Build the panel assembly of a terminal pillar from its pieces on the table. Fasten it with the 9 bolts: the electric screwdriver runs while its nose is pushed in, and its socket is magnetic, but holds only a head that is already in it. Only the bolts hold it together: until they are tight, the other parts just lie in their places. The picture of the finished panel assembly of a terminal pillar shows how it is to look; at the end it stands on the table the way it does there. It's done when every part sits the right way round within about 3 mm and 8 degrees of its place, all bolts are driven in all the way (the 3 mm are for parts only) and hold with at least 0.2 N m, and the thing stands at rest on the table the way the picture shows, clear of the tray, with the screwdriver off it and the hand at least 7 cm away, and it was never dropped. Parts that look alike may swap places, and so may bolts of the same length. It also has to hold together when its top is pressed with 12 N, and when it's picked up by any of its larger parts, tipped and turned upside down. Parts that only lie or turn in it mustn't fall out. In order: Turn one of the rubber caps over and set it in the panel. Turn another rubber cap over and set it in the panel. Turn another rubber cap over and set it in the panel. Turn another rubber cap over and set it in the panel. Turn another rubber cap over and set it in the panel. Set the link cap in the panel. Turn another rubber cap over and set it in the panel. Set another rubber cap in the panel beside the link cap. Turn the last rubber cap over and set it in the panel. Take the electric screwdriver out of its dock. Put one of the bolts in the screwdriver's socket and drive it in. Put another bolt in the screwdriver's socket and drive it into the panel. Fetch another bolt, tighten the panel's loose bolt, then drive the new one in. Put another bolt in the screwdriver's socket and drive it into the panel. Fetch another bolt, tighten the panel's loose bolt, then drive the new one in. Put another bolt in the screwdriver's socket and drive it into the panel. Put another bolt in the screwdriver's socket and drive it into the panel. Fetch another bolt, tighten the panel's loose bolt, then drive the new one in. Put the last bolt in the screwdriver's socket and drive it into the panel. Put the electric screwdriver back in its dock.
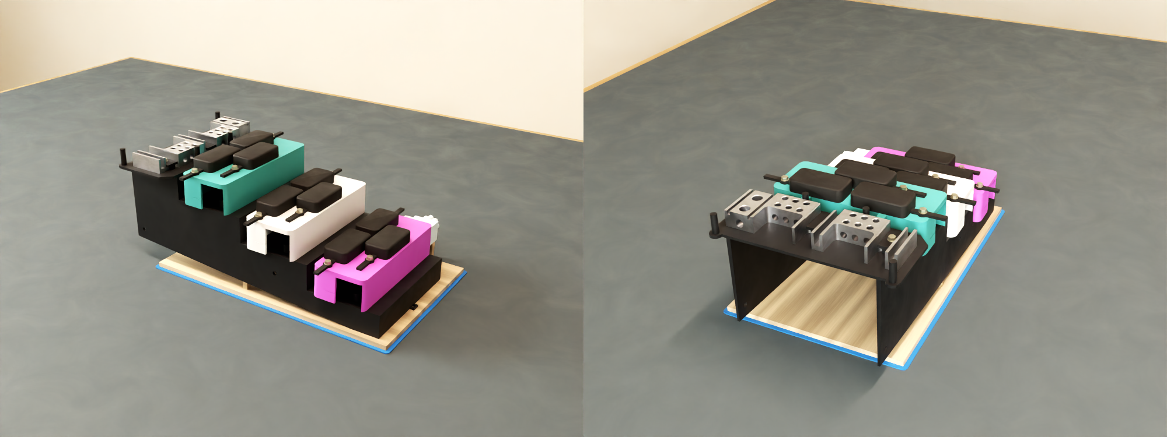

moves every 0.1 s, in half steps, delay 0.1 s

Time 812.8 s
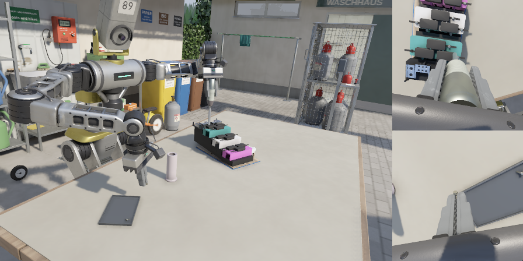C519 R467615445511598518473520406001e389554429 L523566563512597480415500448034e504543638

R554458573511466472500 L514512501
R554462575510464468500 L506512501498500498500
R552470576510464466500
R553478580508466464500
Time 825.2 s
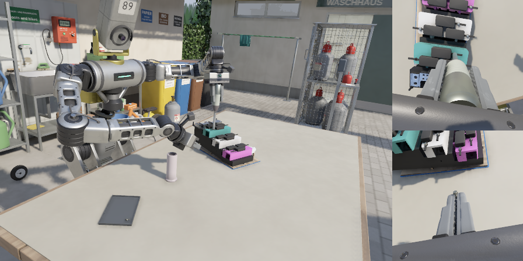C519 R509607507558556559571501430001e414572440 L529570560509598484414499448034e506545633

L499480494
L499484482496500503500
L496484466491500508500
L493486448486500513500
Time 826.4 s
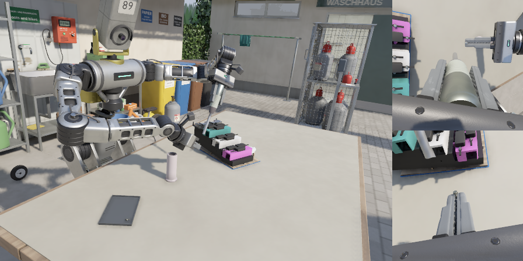C519 R509607507558556559571501430001e414572441 L524566526482589458420462454034e513546611

L496508480495500505500
R500500500 L497504492
hold
hold
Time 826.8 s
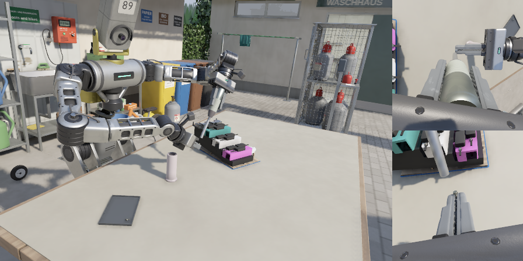C519 R509607507558556559571501430001e414572441 L524568520478586454422456456034e514548608

hold
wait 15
L500500500
L499504496
L498508490
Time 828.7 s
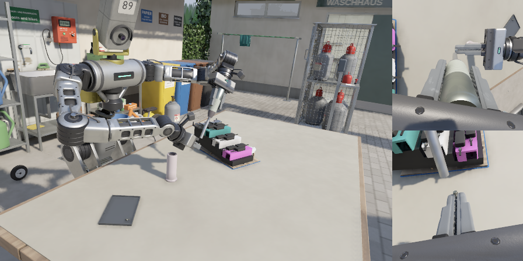C519 R509607507558556559571501430001e414572441 L524568520478586454422456456034e514548608

L497512484
L497514484
L496512491
R500498500 L497508494
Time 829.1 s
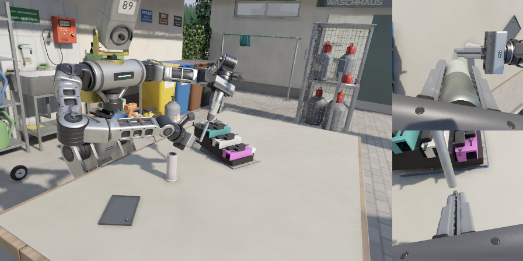C519 R509607507558556559571501430001e414572441 L523571517478586454422456456034e514550606

L497504496
L498504498
L498508498
L495510497
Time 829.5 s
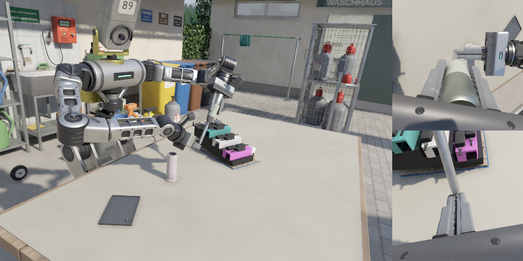C519 R509607506558557559571501430001e414572441 L523573516478586454422456456034e514550606

L495512497
L495514497
L495512497
L497510496
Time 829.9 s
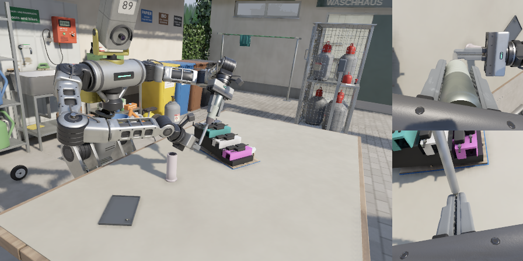C519 R509608506557558558571501430001e414572440 L522574516478586454422456456034e514551606

L497508496
L496506499
L496504499
L495504497
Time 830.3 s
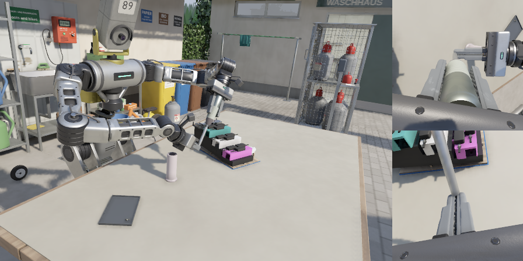C519 R509608506557557558571501429001e414572440 L522575516478586454422456456034e514551606

L497502494
L497500496
L500492500
L501486504
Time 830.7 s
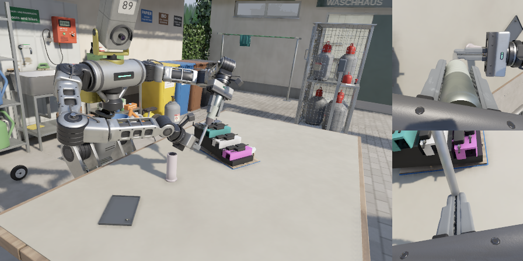C519 R509608506557557559571501429001e414572440 L522574516478586455422457455034e514551606

L501490504
hold
hold
hold
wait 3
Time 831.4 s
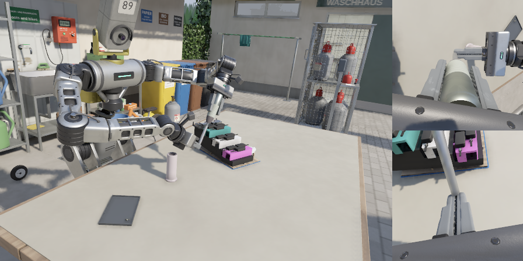C519 R509607507558556559571501430001e414572440 L522573516478586454422457455034e514550606

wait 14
R500502500500500500514
R500502500500500500511
hold
hold
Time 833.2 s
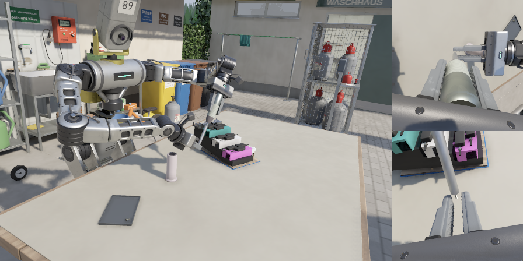C519 R509607506558556559571501430012e414572441 L522573516478586454422456456034e514550606

R498498500 L502496502
R495494495 L507488503
R492490489 L509480504
R490490490503504506500 L508480511
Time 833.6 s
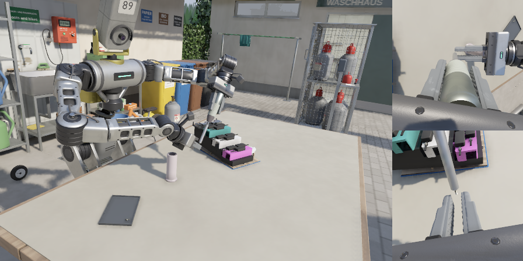C519 R509606506558556559571501429012e413572440 L523571517478586454422456456034e514550606

R490496488508510511500 L508486519502500498500
R488500478513516518500 L513486536505500495500
R482500469516522523500 L518484554508500490500
R478496457522528531500 L524484573510500488500
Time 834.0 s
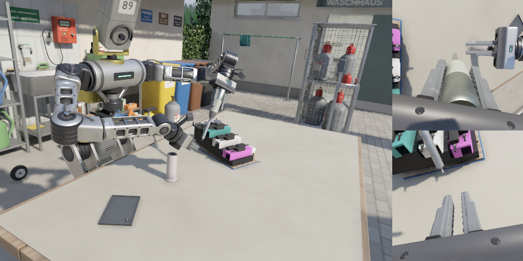C519 R506606502557558558563514424012e411571438 L526568523480588457421460454034e514548608

R475496452525532534500 L528486588512500488500
R473498452525534536500 L531488594514500487500
R471500454525536534500 L531488594514500485500
R471500454525538534500 L534488595514500485500
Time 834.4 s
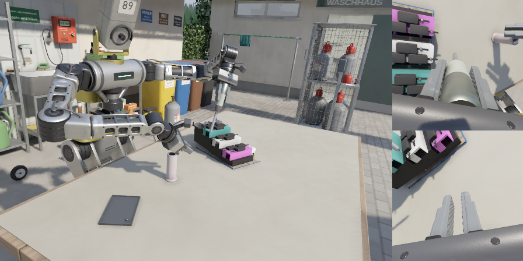C519 R501605491556562555536541416012e404568435 L532566542490593465417472451034e511545619

R473498452525538534500 L536490595514498485500
R473496452527538534500 L535492593516498487500
R471496452526538532500 L533492594516500487500
R469500453524538532500 L528492588514500487500
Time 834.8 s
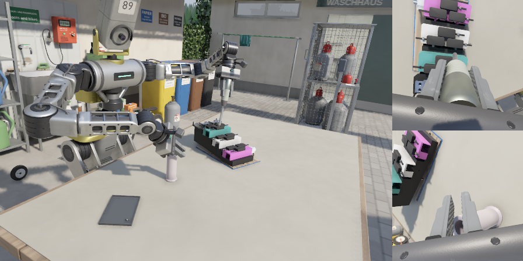C519 R494605481555567551498562422012e396564432 L539564563500597476415487448034e507543631

R469502451524540532500 L525496579512500488500
R471504450524540532500e470478493 L521506559508500490500
R473506452522540531500 L515514540505500495500
R475510454522542531500 L508516521504500497500
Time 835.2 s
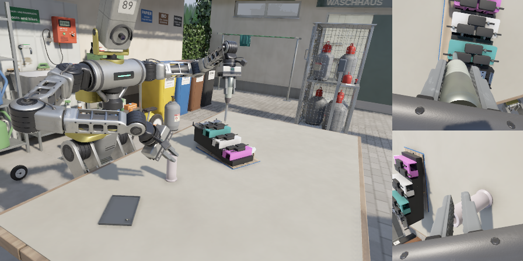C519 R488605470553571547460569440012e389560431 L545564579508598483415498448034e503543639

R473512454524542530500 L503512508
R472512448523542528500 L500506500
R470514447521544529500
R468514449521544527500
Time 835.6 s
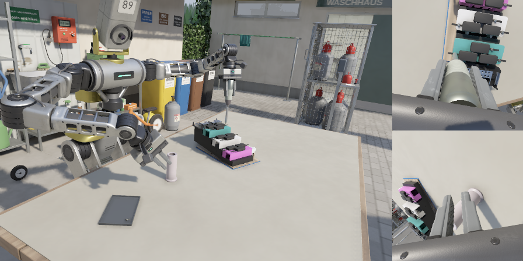C519 R482608459551575543429565471012e383558430 L545567580509598484415500448034e501544641

R469514451521544527500
R471516452521544527500
R475516452521546525500
R475516452521546525500
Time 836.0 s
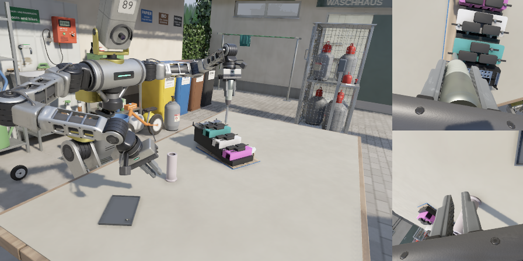C519 R475611448549578538414550508012e378556430 L545567580509598484415499448034e501544641

R473516452521546525500
R473516450519546525500
R471518450518548523500
R471520450518548521500
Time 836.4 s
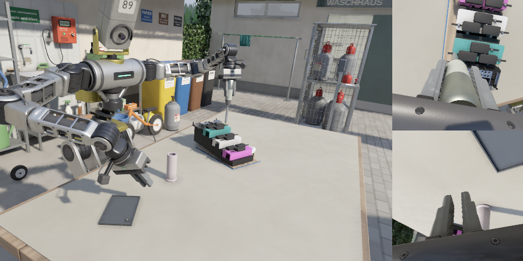C519 R469615437546582533416529545012e375555430 L545567580509598484415499448034e501544641

R471522452518548521500
R473524454518546521500
R476526456515542518500
R481526463513536514500
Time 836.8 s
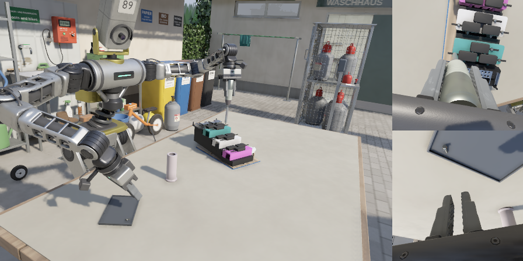C519 R463620427544585528435509576012e372555430 L545567580509598484415499448034e501544641

R487524472510526510500
R495520485505514505500
R499516492500506502500
hold
